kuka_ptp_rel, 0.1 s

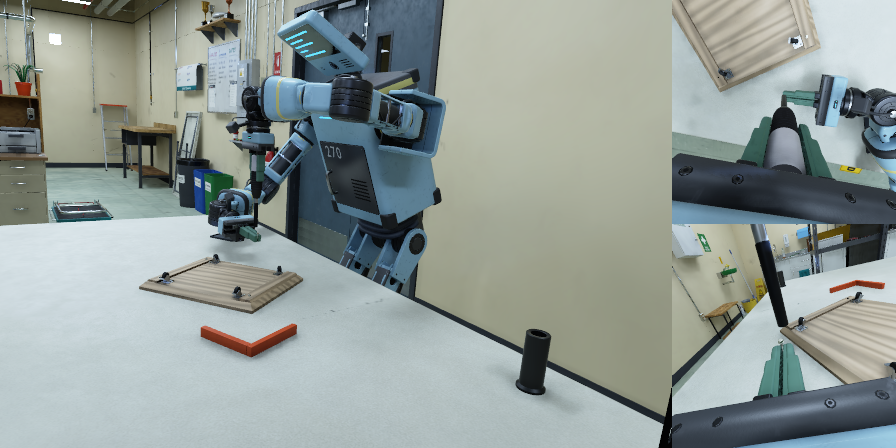R joints 55 13 -53 72 -64 58 -90, 450 89 79, -17 97 -16, 99 17 0, 2. L joints 120 29 -93 105 97 -89 76, 455 99 258, 0 1 -100, 0 -100 -1, 31. Torso joints 450. Base. Camera 1022 1359 419, -54 -81 -20, -84 54 6

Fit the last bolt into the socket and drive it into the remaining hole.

R: GRIP(0.0)
L: PTP_REL {A1 -0.20, A2 0.05, A3 -0.12, A4 0.48, A5 -0.24, A6 0.21, A7 0.42}
L: GRIP(0.3)
